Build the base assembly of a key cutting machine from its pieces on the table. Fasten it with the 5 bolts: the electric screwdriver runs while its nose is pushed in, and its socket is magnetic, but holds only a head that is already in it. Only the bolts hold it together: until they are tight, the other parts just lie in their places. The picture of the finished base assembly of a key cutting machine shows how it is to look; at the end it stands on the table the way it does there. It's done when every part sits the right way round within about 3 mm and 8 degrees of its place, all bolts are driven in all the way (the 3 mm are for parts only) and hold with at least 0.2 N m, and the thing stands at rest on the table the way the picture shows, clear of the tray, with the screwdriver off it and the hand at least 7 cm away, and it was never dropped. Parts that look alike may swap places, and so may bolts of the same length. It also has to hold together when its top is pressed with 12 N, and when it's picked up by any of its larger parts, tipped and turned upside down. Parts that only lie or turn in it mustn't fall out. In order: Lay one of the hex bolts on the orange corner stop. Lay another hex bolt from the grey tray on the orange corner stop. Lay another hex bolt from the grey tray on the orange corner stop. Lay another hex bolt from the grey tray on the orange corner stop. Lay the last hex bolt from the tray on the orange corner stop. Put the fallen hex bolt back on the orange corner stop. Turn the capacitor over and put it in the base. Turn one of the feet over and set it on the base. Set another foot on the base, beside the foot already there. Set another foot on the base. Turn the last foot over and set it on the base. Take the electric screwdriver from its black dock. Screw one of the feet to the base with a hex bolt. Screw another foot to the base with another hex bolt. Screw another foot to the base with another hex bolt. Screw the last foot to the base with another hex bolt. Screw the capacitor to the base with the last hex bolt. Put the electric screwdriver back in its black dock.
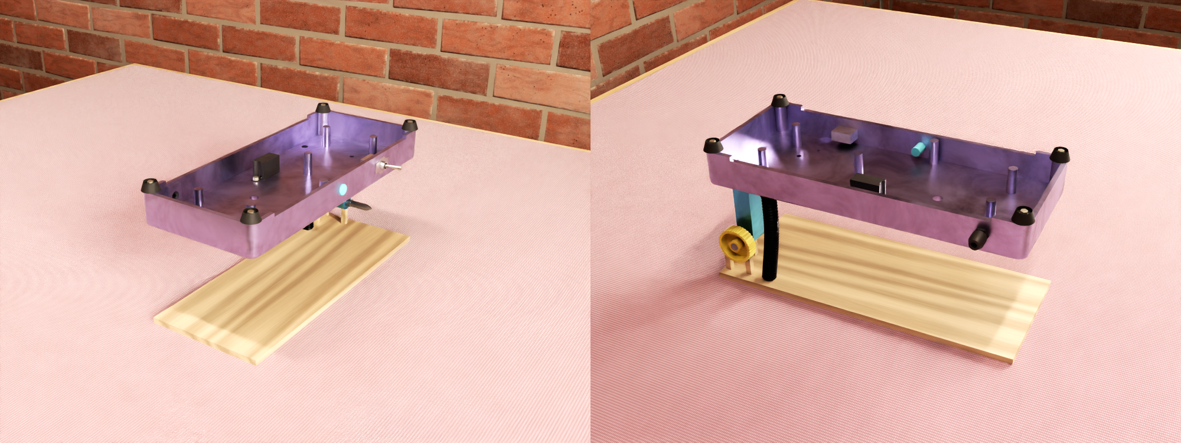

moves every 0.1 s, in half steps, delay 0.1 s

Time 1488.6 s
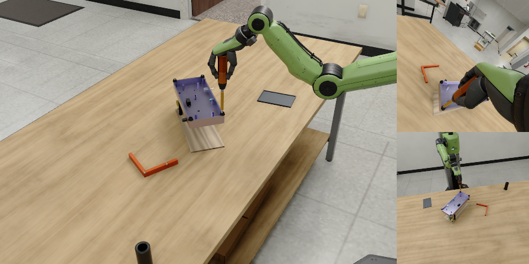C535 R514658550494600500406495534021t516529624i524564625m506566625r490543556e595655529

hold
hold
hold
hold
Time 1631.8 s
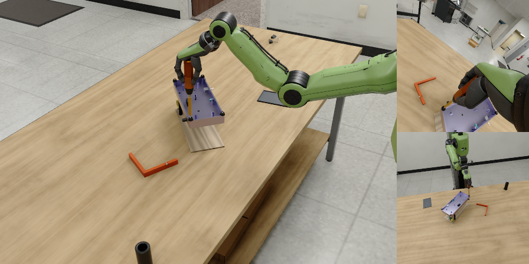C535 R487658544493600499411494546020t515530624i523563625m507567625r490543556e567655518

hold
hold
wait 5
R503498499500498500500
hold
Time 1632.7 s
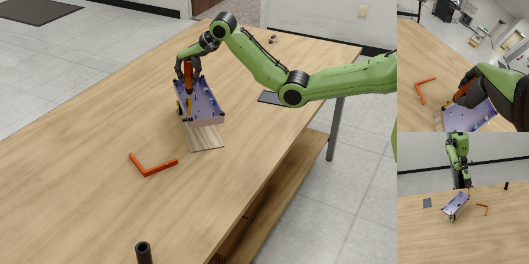C535 R487658544493600499411494546020t515530624i523563625m507567625r490543556e567655518

R500500500
R500502500500500500500
hold
R503500499
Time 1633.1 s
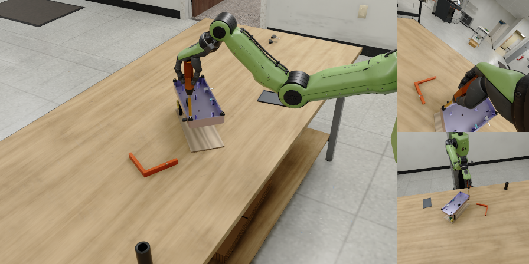C535 R487659544493600499411494545020t515530624i523563625m507567625r490543556e567655518

R503500499i499495499
R500502500
R500502500m499486494
Ri499494498
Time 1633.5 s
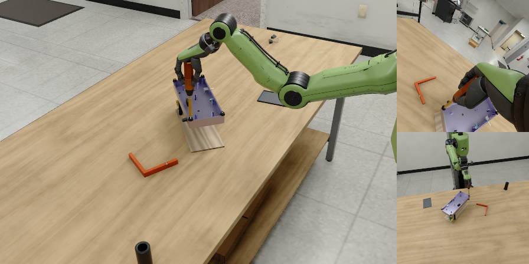C535 R487659543493600499411494545020t515530624i523563625m507567625r490543556e567655518

R502500501
hold
Rt500521493
R500498500
hold
R502498501
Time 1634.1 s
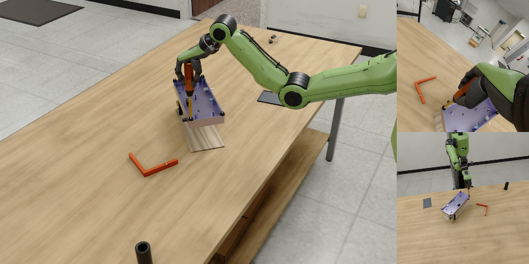C535 R487660544493600499411494545020t515530624i523563625m506567625r490543556e567656518

R502498501
hold
R500500500
hold
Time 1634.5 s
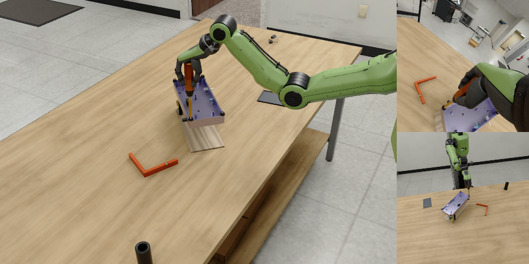C535 R487660544493600500411494545020t515530624i523563625m506567625r490543556e567656518

R500500500
R500500500
R501502498
hold
R500498500
hold
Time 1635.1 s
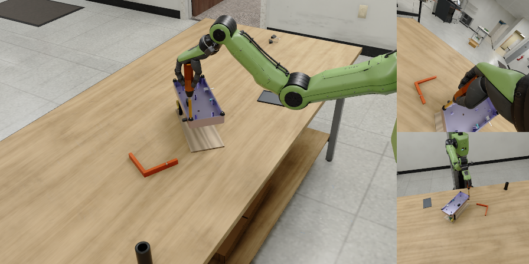C535 R486661543493600499411494545020t515530624i523563625m506567625r490543556e567656518

hold
hold
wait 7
Rt499521493
hold
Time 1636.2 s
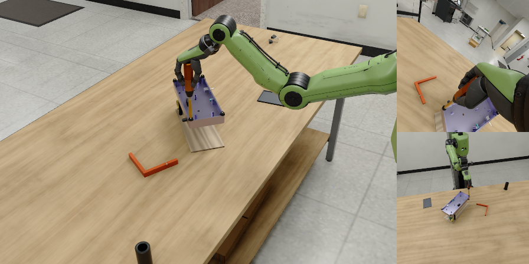C535 R486661544493600499411494545020t515530624i523563625m506567625r490543556e567656518

hold
hold
hold
hold
hold
hold
hold
Rt500521493
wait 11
R502500501t502528489i499491497m500483492
R502504501t502529488i499490497m500482492
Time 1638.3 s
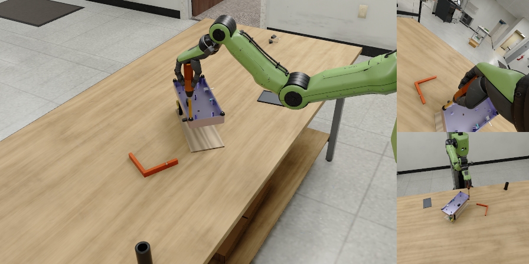C535 R486661543493600499411494545020t515530624i523563625m506567625r490543556e567656518

hold
R502506501t502529488
R499508502
R499508502
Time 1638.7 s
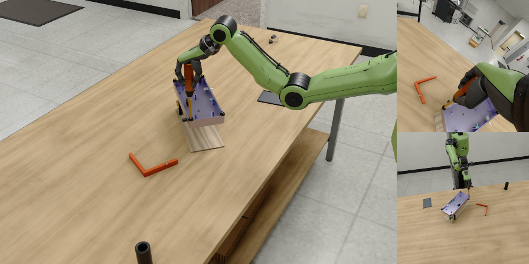C535 R487661544493600500411494545019t515531624i524562625m507567625r490543556e568657518

R500508500
hold
R500510500
hold
hold
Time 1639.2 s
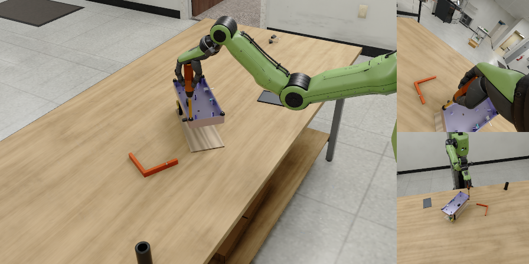C535 R487661544493600500411494545019t515531624i524563625m507567625r490543556e568657518

R500510500
hold
Rt503529488
hold
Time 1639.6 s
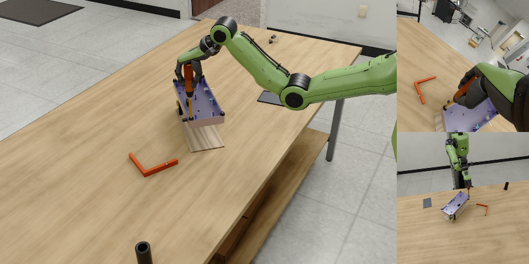C535 R487661544493600500411493545019t514531624i524563625m507567625r490543556e568657518

R498512499
hold
R500512500m498480491
R500512500501500498500
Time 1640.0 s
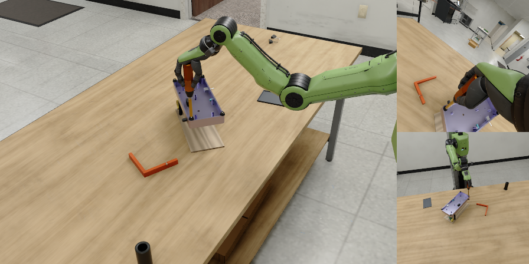C535 R487661544492600500411493545019t514531624i524563625m507568625r490543556e568657518

hold
hold
Rm500481492
R500510500i498489496
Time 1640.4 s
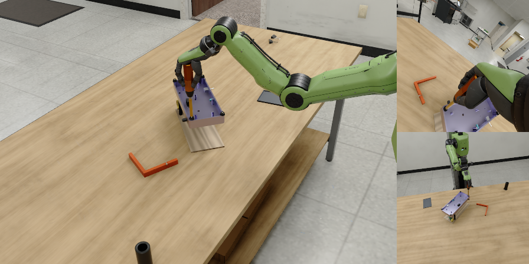C535 R487661544492600500411493545019t515531624i524563625m506567625r490543556e568657518

hold
hold
Ri498490497
hold
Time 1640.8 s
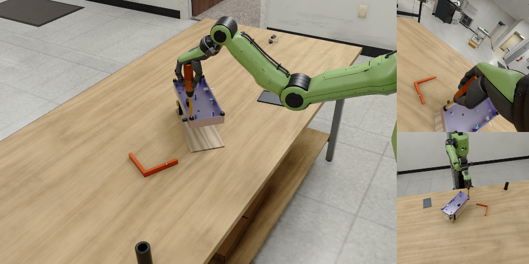C535 R487661544492600500411493545019t515531624i524562625m507567625r490543556e568657518

hold
hold
Rt504528488
hold
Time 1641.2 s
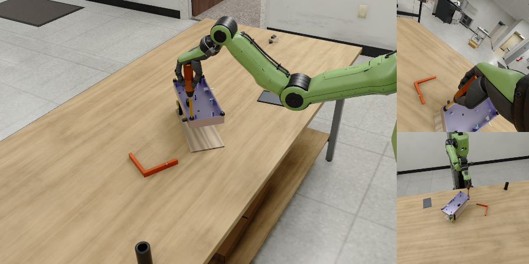C535 R487661544492600500411493545019t515531624i523563625m507567625r490543556e568657518

R499512502
hold
Ri498489496
R501504498
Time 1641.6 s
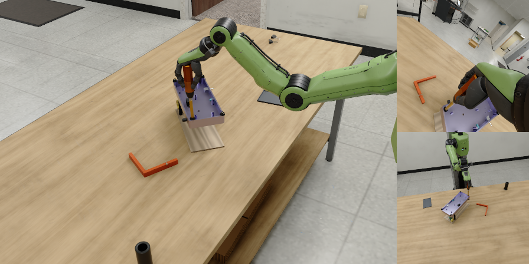C535 R487662544493600500411494545019t517531624i523563625m507567625r490543556e568657518

R501506498t501528489
R498508499498502499500
R498508499
R500508500
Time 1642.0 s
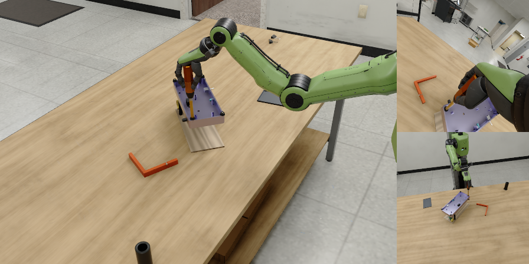C535 R487663544493600500411494546019t516531624i523563625m507567625r490543556e568658518

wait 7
Rt501528489
hold
hold
R500508500
hold
Rt500528489
hold
hold
hold
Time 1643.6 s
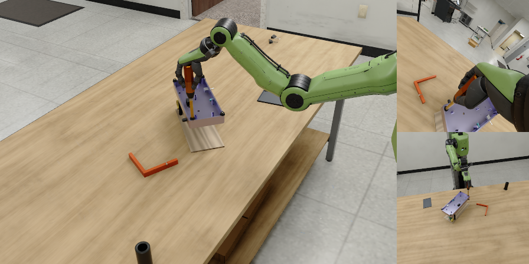C535 R487663544493600500411494546019t516531624i523563625m506567625r490543556e568658518

R498506499
hold
hold
hold
hold
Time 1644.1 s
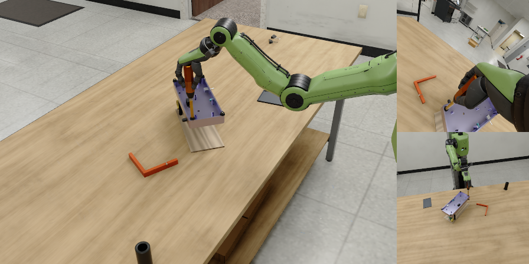C535 R487663544493600500411494546019t516531624i523563625m506567625r490543556e568658518

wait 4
R500506500
hold
R500508500
Rt500528489
hold
R498508499
R498508499501498498500
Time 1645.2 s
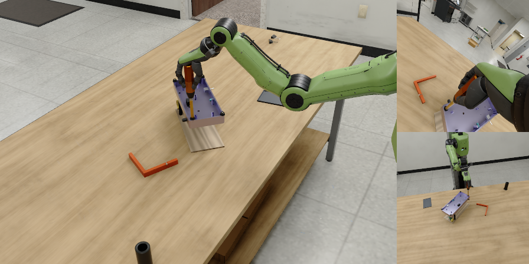C535 R487663544493600500411494546019t515531624i523563625m506567625r490543556e568658518

hold
Ri499491497
Rt503528489
Rt504528489
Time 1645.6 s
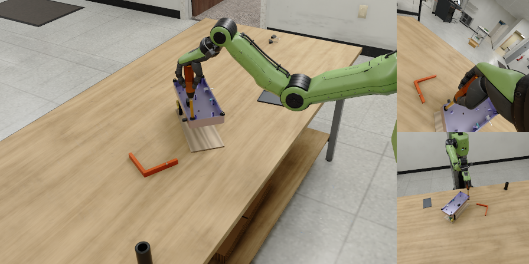C535 R487663544493600500411494545019t513531624i523562625m507568625r490543556e568658518

R498510499
hold
hold
Rt504528489
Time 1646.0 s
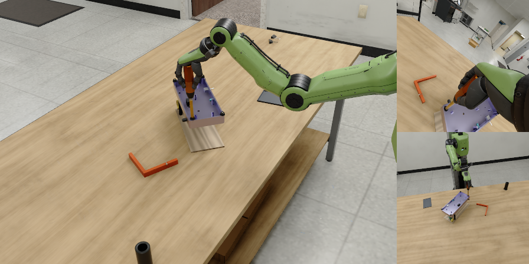C535 R487663544493600500411494545019t513531624i523562625m507568625r490543556e568658518

R500510500500502500500
hold
hold
hold
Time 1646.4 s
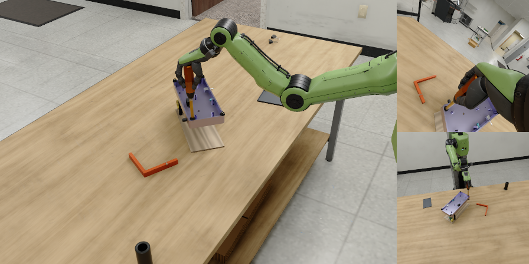C535 R487663544493600500411493546019t514531624i524562625m507567625r490543556e568658518

Rt503528489
R498512499
hold
R500510500t503528489i498490497
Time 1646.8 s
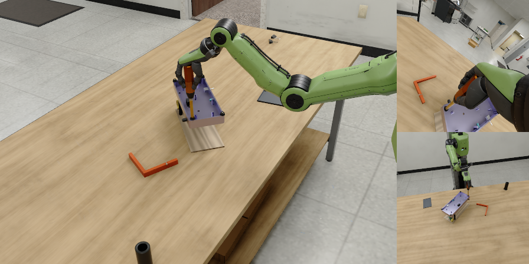C535 R487663544493600500411493546019t515531624i524562625m507567625r490543556e568658518

hold
hold
R498512499
hold
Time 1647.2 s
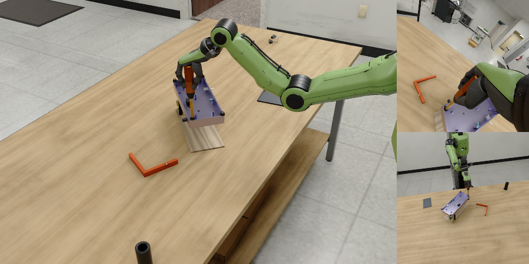C535 R487663544493600500411493546019t515531624i523562625m507567625r490543556e568658518

hold
hold
hold
hold
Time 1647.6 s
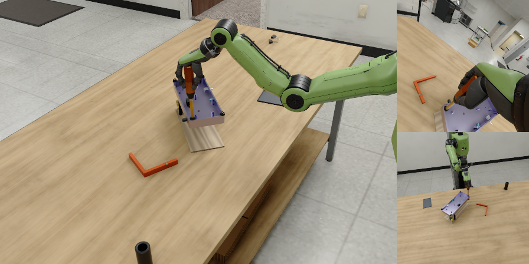C535 R487663544493600500411493546019t515530624i523562625m507567625r490543556e568658518

R500508500t503528489
hold
R497508501
hold
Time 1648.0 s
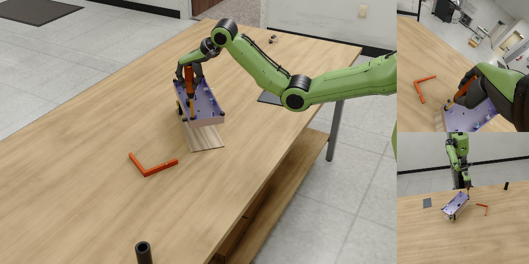C535 R487663544493600500411493546019t515530624i523562625m507567625r490543556e568658518

hold
hold
hold
hold
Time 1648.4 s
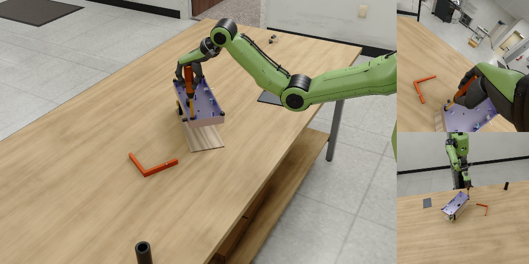C535 R487663544493600500411493546019t516530624i523562625m507567625r490543556e568658518

hold
hold
R500510500
hold
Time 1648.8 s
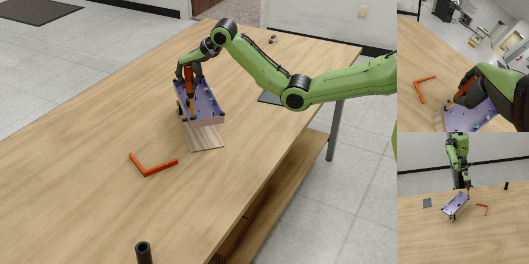C535 R487663544493600500411493546019t516530624i523562625m507567625r490543556e568658518

hold
hold
hold
hold
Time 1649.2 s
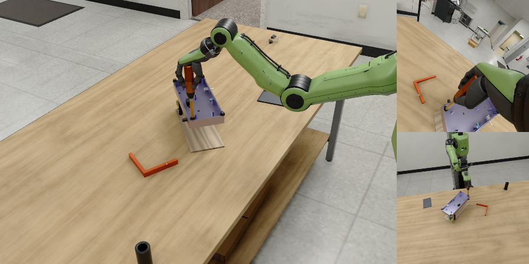C535 R487663544493600500411493546019t516530624i523562625m507567625r490543556e568658518

hold
hold
hold
Rt502528489
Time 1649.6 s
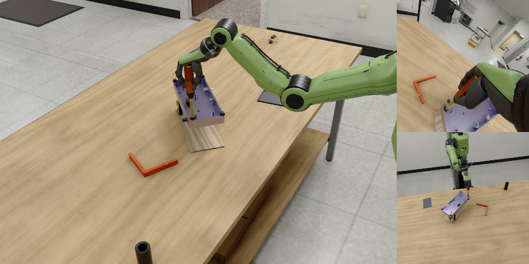C535 R487663544493600500411493546019t516530624i523562625m507567625r490543556e568658518

hold
hold
hold
hold
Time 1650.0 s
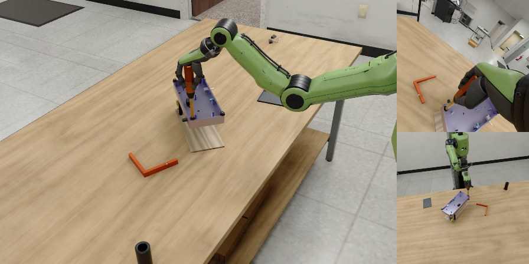C535 R487663544493600500411493546019t516530624i523562625m507567625r490543556e568658518

hold
hold
hold
hold
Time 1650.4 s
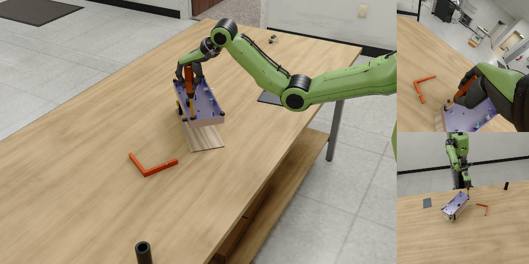C535 R487663544493600500411493546019t516530624i523562625m507567625r490543556e568658518

hold
hold
R500510500
Rt501528489
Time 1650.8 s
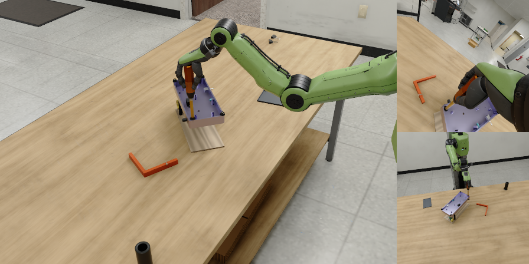C535 R487663544493600500411493546019t516530624i523562625m507567625r490543556e568658518

hold
hold
Rt502528489i499491497
hold
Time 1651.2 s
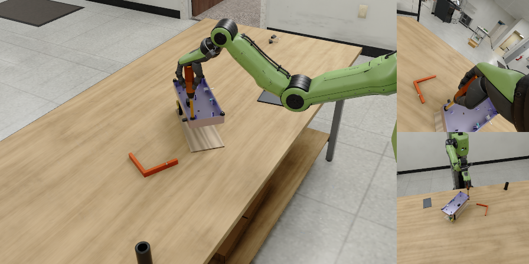C535 R487663544493600500411493546019t515530624i523562625m507567625r490543556e569658518

hold
Rm499480491
R497512501
R497510501
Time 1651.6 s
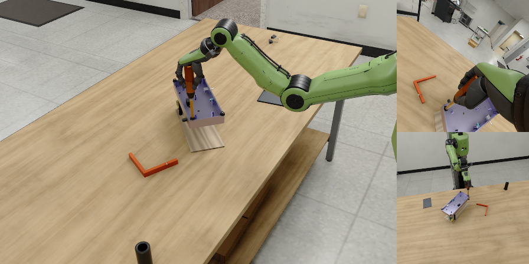C535 R487663544493600500411493546019t515530624i524562625m507567625r490543556e569658518

R500508500
R500506500
hold
hold
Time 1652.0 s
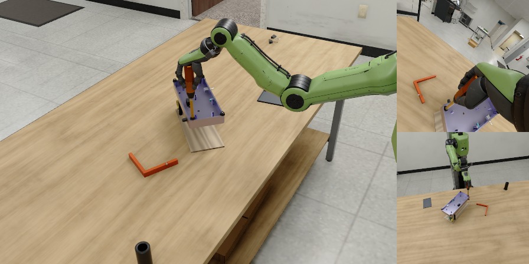C535 R487663544493600500411493546019t515530624i524562625m507567625r490543556e568658518

hold
Rt503528489
hold
hold
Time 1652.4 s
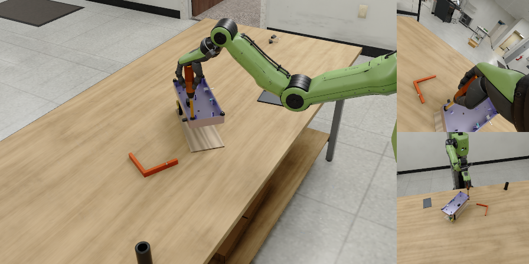C535 R487663544493600500411493546019t515530624i524562625m507567625r490543556e568658518

hold
hold
R498504499
R498502499
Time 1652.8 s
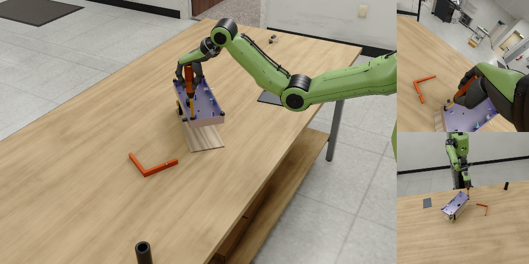C535 R487663544493600500411493546019t516530624i524562625m507567625r490543556e568658518

R498502499498500499500
hold
hold
hold
hold
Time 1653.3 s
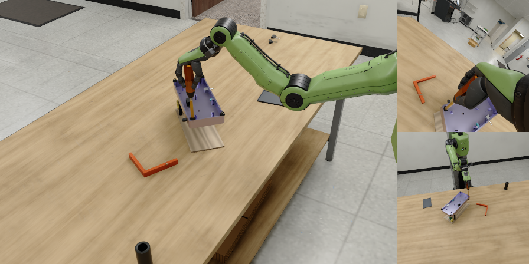C535 R487663544493600500411494546019t516530624i524562625m507567625r490543556e568658518

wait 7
Rt501528489
R499506497t501523492i499493498m498484494
Rt500509498i499497499m499494498
Rt500499500i500501500m501500500
Rt500498500i500502500m501502500
R500506500t500497500i500503500m501503500
Rt500497500i500504500m500504500
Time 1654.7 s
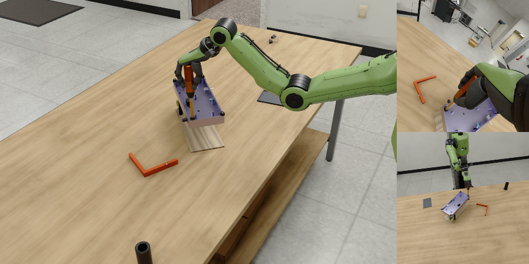C535 R487663544493600500411494546024t516528624i524564625m507569625r490543556e568658518

Rt500495500i500506500m500504500r500498504
Rm499501500r500499505
Rt499497500m499499500r500499505
Rt499499500r500499506
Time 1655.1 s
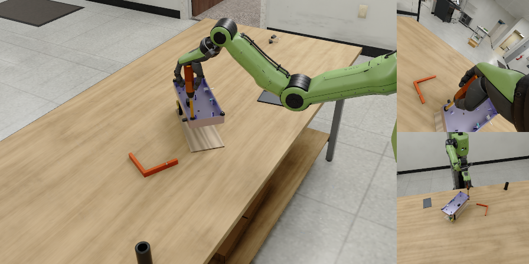C535 R487663544493600500411494546033t516523624i524570625m507573625r490541560e568658518

Ri500501500
R500504500501498498500
R500504500503496497500r500500501
R501504503503494497500r500500501
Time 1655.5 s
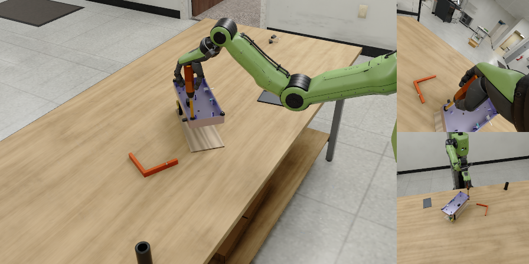C535 R487663544493600500411494545034t515522624i524571625m506572625r490540565e568658518

R501504503503496497500
R500504500503496499500
R500504500
hold
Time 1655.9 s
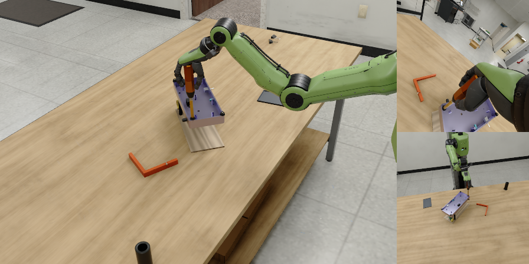C535 R487663545494600503410494542034t515522624i524571625m506572625r490540566e568658518

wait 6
Rt500503500i500498500m500497500
Rt500505500i500496500m500496500
Rm500496500
Rt500504500i500496500m500496500
